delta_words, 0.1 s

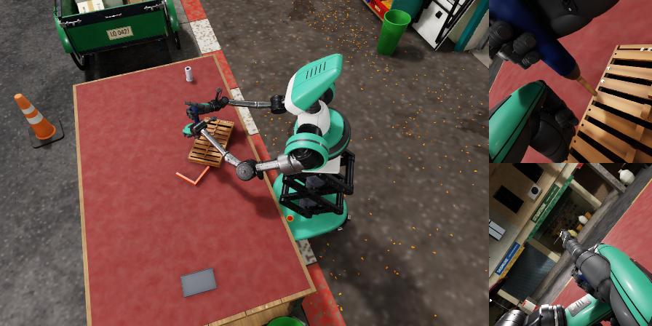R -306 1356 1219, -34 -9 -94, -94 -7 35, 0, tips 67 95 80, 22 46 81, 5 39 77, -11 35 69, -29 43 74. L -305 1516 1213, 0 100 0, 64 0 -77, 0, tips 21 -44 81, 17 -48 125, 7 -43 74, -10 -40 66, -22 -39 59. Base. Camera 1579, -1 83 56, 100 2 0

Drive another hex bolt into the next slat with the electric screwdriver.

R left 1 down 3 near 1 tipaway 0t498501500i499500497m500501495r500501497l500500499 L left 1 open 1t500500500i500499500m500500500r500500500l501500500 B500500500
